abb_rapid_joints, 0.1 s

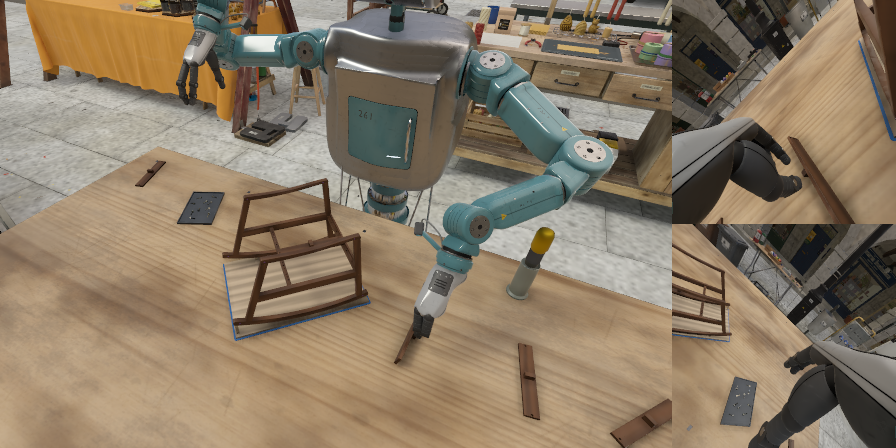R joints 15 79 39 133 87 -100 36, 381 -388 315, 0 0 -100, 100 0 0, 96, tips 15 -12 123, 21 106 124, 4 106 125. L joints 76 53 -78 95 47 -56 48, 605 288 50, 0 0 -100, -100 4 0, 11, tips 15 -29 125, 15 -65 126, 6 -43 74. Torso joints 231. Base. Camera 1070 326 678, -68 -34 -65, -45 89 1
T_ROB_R: MoveAbsJ [15.5,78.6,38.6,132.8,86.5,-100.4,35.7], vmax, fine, tool0;
T_ROB_R: g_MoveTo 96.0;
T_ROB_R: Set_thumb [15.0,-11.9,123.1];
T_ROB_R: Set_index [21.2,105.6,124.3];
T_ROB_R: Set_middle [4.0,106.1,125.3];
T_ROB_L: MoveAbsJ [75.9,53.5,-77.9,95.0,47.5,-55.6,48.4], vmax, fine, tool0;
T_ROB_L: g_MoveTo 10.6;
T_ROB_L: Set_thumb [15.4,-28.7,124.7];
T_ROB_L: Set_index [15.5,-65.1,125.9];
T_ROB_L: Set_middle [6.3,-43.4,74.0];
Set_torso [230.9];
Set_base [0.0,0.0,0.0];

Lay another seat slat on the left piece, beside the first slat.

T_ROB_L: MoveAbsJ [75.4,53.6,-77.9,95.0,46.9,-55.2,48.7], vmax, fine, tool0;
T_ROB_L: g_MoveTo 10.8;
T_ROB_L: Set_thumb [15.5,-28.5,124.7];
T_ROB_L: Set_index [15.4,-65.4,125.9];
T_ROB_L: Set_middle [6.2,-43.3,73.9];
